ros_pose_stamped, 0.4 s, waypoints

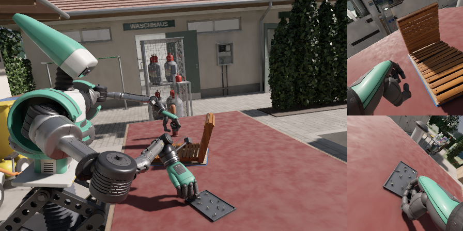R 482 -192 1, 10 4 -99, 40 -92 1, 0, tips 18 40 107, 19 53 109, 6 46 63, -10 43 56, -22 42 51. L 497 361 79, -8 -31 -95, -95 31 -2, 5, tips 18 -32 107, 18 -62 108, 6 -43 74, -10 -40 66, -21 -39 60. Base. Camera 361 -936 481, 11 97 -22, 99 -14 -9
right_pose: {position: {x: 0.4817, y: -0.1916, z: 0.0009}, orientation: {x: -0.978, y: -0.202, z: -0.054, w: 0.009}}
right_gripper: {position: 0.0000}
right_thumb: {thumb_x: 0.0179, thumb_y: 0.0395, thumb_z: 0.1067}
right_index: {index_x: 0.0194, index_y: 0.0528, index_z: 0.1088}
right_middle: {middle_x: 0.0064, middle_y: 0.0455, middle_z: 0.0626}
right_ring: {ring_x: -0.0101, ring_y: 0.0426, ring_z: 0.0559}
right_little: {little_x: -0.0220, little_y: 0.0418, little_z: 0.0510}
left_pose: {position: {x: 0.4969, y: 0.3614, z: 0.0789}, orientation: {x: 0.579, y: -0.799, z: 0.101, w: 0.125}}
left_gripper: {position: 0.0051}
left_thumb: {thumb_x: 0.0179, thumb_y: -0.0325, thumb_z: 0.1067}
left_index: {index_x: 0.0182, index_y: -0.0622, index_z: 0.1079}
left_middle: {middle_x: 0.0060, middle_y: -0.0430, middle_z: 0.0739}
left_ring: {ring_x: -0.0099, ring_y: -0.0402, ring_z: 0.0658}
left_little: {little_x: -0.0211, little_y: -0.0387, little_z: 0.0600}
base: {forward: 0.0000, left: 0.0000, turn_left: 0.000}

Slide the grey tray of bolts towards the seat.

right_pose: {position: {x: 0.4800, y: -0.1894, z: 0.0006}, orientation: {x: -0.978, y: -0.202, z: -0.053, w: 0.009}}
right_thumb: {thumb_x: 0.0180, thumb_y: 0.0386, thumb_z: 0.1066}
right_index: {index_x: 0.0194, index_y: 0.0539, index_z: 0.1088}
right_middle: {middle_x: 0.0065, middle_y: 0.0456, middle_z: 0.0625}
right_ring: {ring_x: -0.0102, ring_y: 0.0428, ring_z: 0.0556}
right_little: {little_x: -0.0213, little_y: 0.0419, little_z: 0.0515}
left_pose: {position: {x: 0.4967, y: 0.3615, z: 0.0789}, orientation: {x: 0.580, y: -0.799, z: 0.102, w: 0.125}}
left_gripper: {position: 0.0053}
left_thumb: {thumb_x: 0.0178, thumb_y: -0.0319, thumb_z: 0.1067}
left_index: {index_x: 0.0182, index_y: -0.0620, index_z: 0.1078}
left_middle: {middle_x: 0.0060, middle_y: -0.0434, middle_z: 0.0744}
left_little: {little_x: -0.0209, little_y: -0.0387, little_z: 0.0600}
base: {forward: 0.0000, left: 0.0001, turn_left: 0.000}
